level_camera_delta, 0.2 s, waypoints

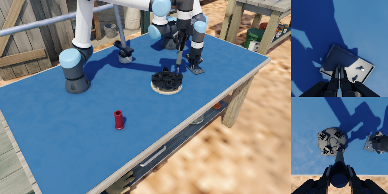R 195 517 1044, 0 100 -1, 75 1 66, 35. L 331 760 1223, 0 100 1, 80 0 -60, 3. Camera 788, 0 65 76, 100 0 0

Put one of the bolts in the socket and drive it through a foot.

R500506499500500500491 L500500500500500500498
